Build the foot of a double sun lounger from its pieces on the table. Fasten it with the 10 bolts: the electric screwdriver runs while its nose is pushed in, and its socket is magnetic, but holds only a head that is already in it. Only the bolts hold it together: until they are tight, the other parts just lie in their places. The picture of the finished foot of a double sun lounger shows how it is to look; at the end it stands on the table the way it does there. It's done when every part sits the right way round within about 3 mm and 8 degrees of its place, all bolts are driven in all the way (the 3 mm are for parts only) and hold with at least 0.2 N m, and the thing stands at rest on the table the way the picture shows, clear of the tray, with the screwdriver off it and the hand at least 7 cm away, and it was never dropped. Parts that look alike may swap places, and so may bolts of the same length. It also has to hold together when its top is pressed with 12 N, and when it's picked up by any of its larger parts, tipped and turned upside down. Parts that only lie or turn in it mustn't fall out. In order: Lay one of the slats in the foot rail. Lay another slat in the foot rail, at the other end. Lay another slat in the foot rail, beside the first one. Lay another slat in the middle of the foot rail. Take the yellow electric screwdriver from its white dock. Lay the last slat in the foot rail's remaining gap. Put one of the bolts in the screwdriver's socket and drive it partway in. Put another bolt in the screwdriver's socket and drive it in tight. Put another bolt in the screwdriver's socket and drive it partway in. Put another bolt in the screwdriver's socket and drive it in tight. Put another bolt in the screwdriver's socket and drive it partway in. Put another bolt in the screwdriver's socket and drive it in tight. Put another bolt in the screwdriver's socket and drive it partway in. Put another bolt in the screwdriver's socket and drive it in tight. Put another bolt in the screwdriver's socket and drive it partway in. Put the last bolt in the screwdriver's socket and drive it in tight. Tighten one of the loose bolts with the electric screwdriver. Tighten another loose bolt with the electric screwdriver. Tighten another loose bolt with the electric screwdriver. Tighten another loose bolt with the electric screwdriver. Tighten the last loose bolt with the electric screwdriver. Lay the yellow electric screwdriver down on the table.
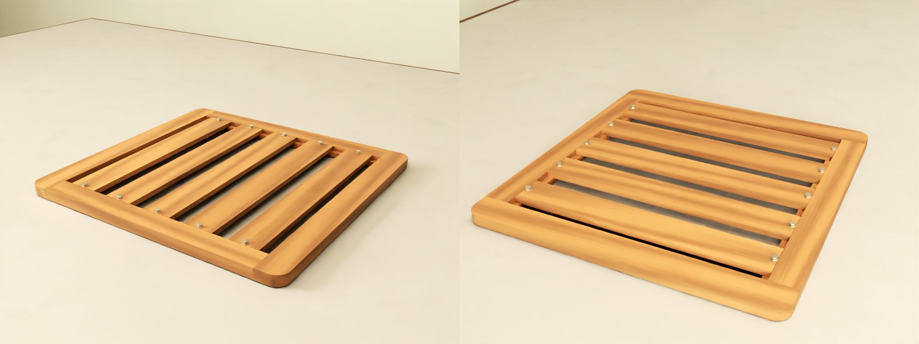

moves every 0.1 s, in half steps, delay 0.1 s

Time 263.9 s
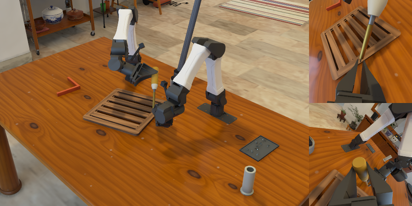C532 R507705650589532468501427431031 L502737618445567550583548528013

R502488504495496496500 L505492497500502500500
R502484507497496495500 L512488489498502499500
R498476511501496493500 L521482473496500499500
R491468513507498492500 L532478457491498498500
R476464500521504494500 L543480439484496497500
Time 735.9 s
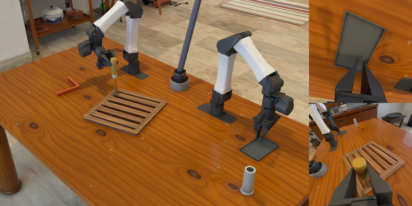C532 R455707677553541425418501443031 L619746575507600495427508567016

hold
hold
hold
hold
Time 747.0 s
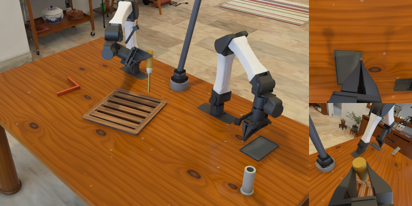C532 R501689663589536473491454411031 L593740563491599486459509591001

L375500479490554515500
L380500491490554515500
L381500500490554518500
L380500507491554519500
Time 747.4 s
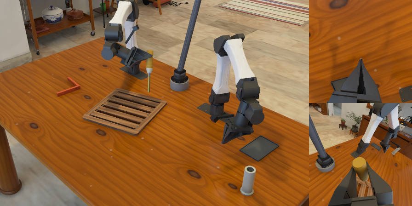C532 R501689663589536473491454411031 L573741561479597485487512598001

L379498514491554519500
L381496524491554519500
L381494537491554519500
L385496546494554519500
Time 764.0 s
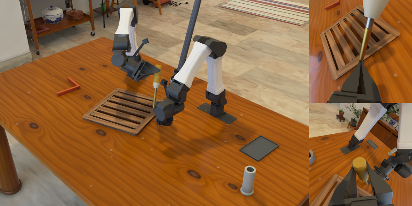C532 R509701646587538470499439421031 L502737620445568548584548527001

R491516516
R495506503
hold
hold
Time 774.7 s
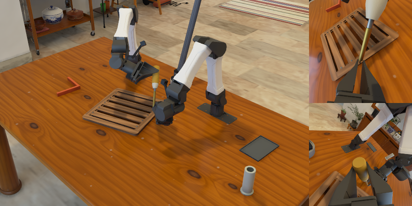C532 R508703649588535469502432426031 L503735620445567550583548527012

R497472519509496492500 L531476461490502499504
R507466522522500496500 L538476453476506500500
R523466528536504502500 L541480450460512503505
R549476538539516507500 L539492443444516504500
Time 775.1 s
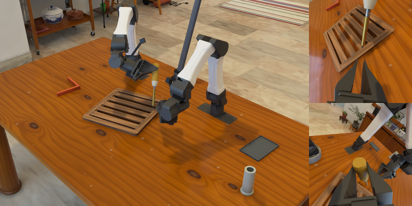C532 R508700652588539473501442419031 L508732613446572544584551520021

R571488549536524510500 L535502435431520503505
R570500548526528507500 L539504428425522501500
R554510539517526502500 L544498422423522497503
R530518523507516498500 L548488417424520492500
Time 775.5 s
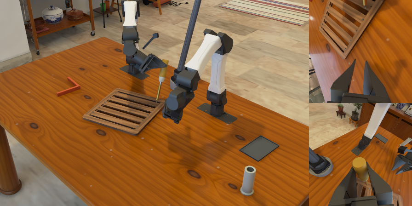C532 R520701661579553470489463408031 L516731599449585513583552481029

R515520510500508497500 L552480413423518488505
R506516502 L555468410424516484500
R503508500 L558458412426514481506
R503500500 L561450415429512478500
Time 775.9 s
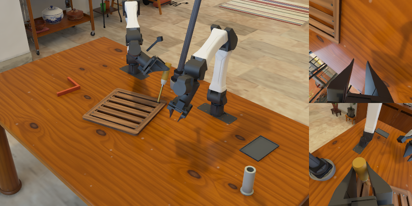C532 R522706663578554468485466407031 L525727585456587480583532455040

R504494498 L559446424435510478500
L548452439449506479500
L534462458466502484500
L520476477481500491500
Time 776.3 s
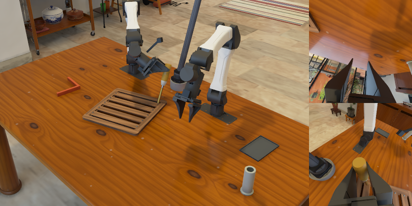C532 R522707663578554467485465407031 L536718572466579449583499443040

L508486488
hold
hold
hold
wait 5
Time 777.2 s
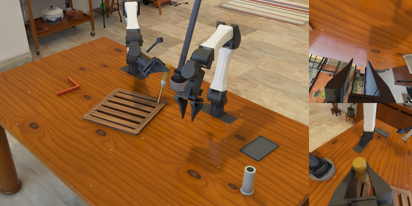C532 R522707663578554467485465407031 L537716571467578447583496444040

hold
hold
hold
hold
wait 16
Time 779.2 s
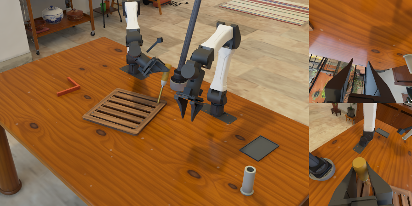C532 R522707663578554467485465407031 L537716571467578447583496444040

hold
hold
hold
hold
hold
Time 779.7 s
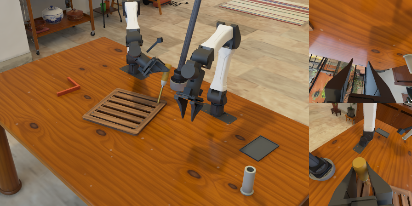C532 R522707663578554467485466407031 L537716571467578447583496444040

hold
hold
R504488498495498496500
R503488503500496494500
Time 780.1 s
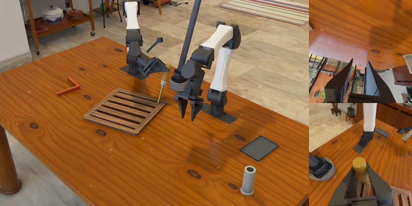C532 R522707663578554467485466407031 L537716571467578447583496444040

R503490505502496494500
R505490507502496494500
R506492505502496494500
R508492507
R503490503505496491500
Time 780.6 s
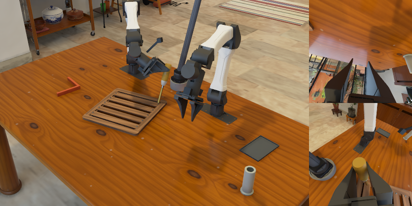C532 R522708663578554469486467407031 L537716571467578447583496444040

R489482491513496485500
R480476480520494480500
R472474471524494476500
R471476464525494474500
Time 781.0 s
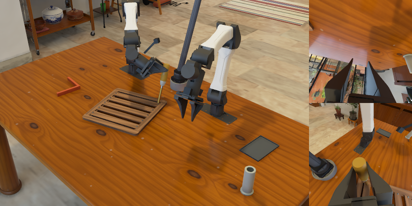C532 R518706659582551475485477404031 L537716571467578447583496444040

R469478462524496473500
R471480467517496475500
R480482483504496480500
R490484496495496485500
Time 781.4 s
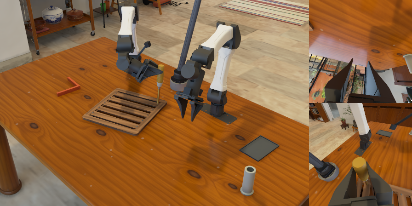C532 R513705653588544482485490402031 L537716571467578447583496444040

R496488502
R502494501495498493500
R502496501498500496500
R502498501500500497500
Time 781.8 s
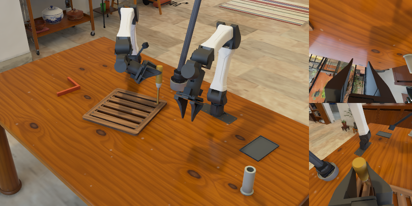C532 R512705653589543481485489402031 L537716571467578447583496444040

R505498507501498498500
R503500505505498497500
R497500497511500494500
R492498488516500490500
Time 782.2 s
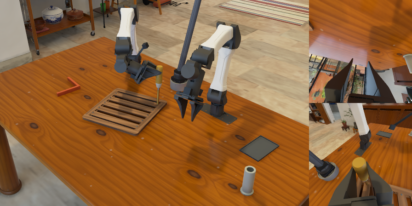C532 R512706654589542483485490402031 L537716571467578447583496444040

R487498481519500490500
R486498480518500492500
R491498486
hold
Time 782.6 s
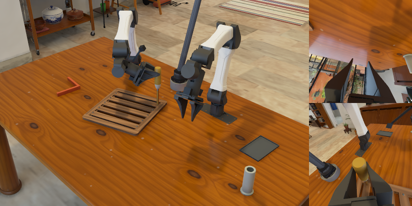C532 R510705650591540486485499401031 L537716571467578447583496444040

hold
hold
hold
hold
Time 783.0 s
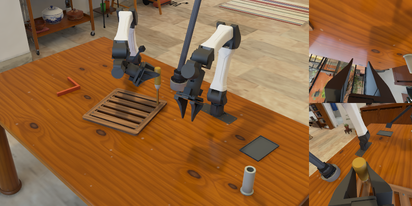C532 R510705650591540486485500401031 L537716571467578447583496444040

hold
hold
hold
hold
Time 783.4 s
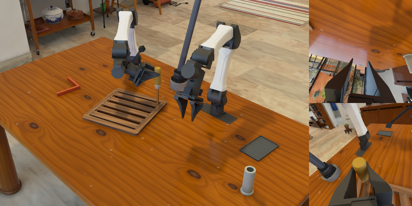C532 R510705650591540486485500401031 L537716571467578447583496444040

hold
hold
hold
hold
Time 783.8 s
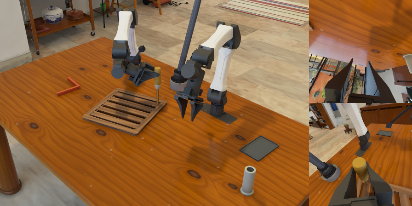C532 R510705650591540486485500401031 L537716571467578447583496444040

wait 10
R500500500
R498506499503500500500
R497512500505502504500
R496522499503502508500
R493532499505502512500
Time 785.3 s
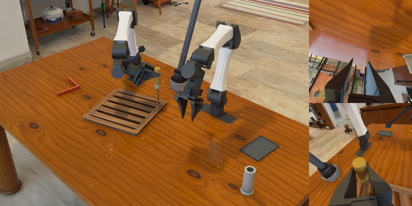C532 R510706649591540486485500401031 L537716571467578447583496444040

R491540498507502517500
R491544498507502519500
R493544499507502519500
R493544499
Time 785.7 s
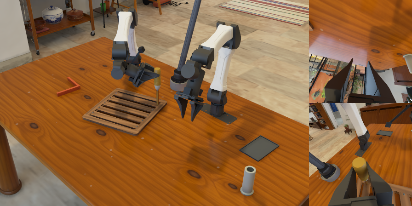C532 R509707649591540486485501401031 L537716571467578447583496444040

hold
hold
R492542501
hold
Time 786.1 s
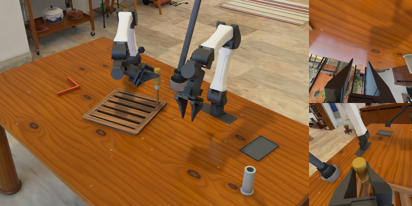C532 R509707649591540486485501401031 L537716571467578447583496444040

hold
hold
hold
hold
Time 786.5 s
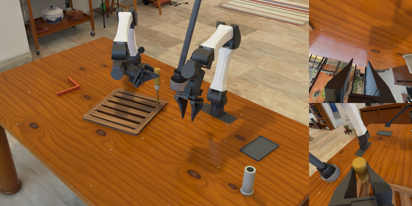C532 R509707649591540486485501401031 L537716571467578447583496444040

R493544499
hold
hold
hold
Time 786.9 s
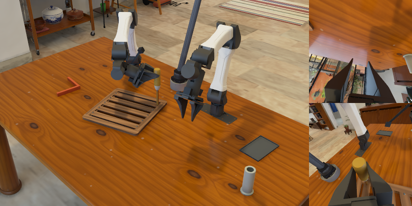C532 R510707649591540486485501401031 L537716571467578447583496444040

hold
hold
R490544499
hold
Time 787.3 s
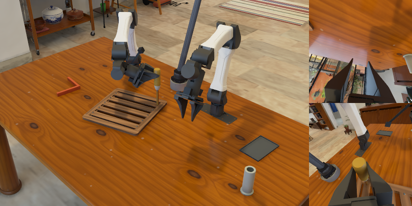C532 R509707649591540486485501401031 L537716571467578447583496444040

hold
R493542499
hold
R493542499
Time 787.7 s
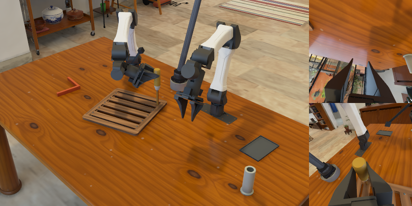C532 R509708649591540486484501401031 L537716571467578447583496444040

hold
hold
hold
hold
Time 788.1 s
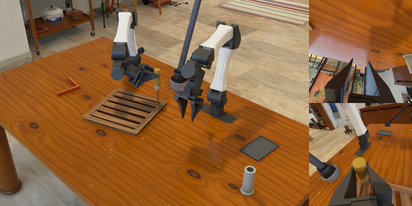C532 R509708649591540486485501401031 L537716571467578447583496444040

hold
hold
hold
R492544501
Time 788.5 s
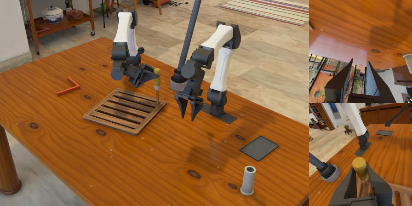C532 R509708649591540486485501401031 L537716571467578447583496444040

hold
R493544499507502522500
hold
hold
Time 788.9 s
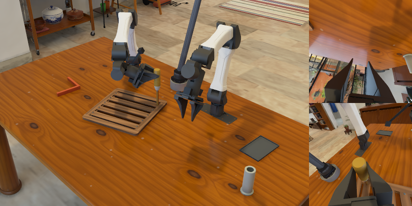C532 R509708649591540486485501401031 L537716571467578447583496444040

hold
hold
R492544501
R492546501
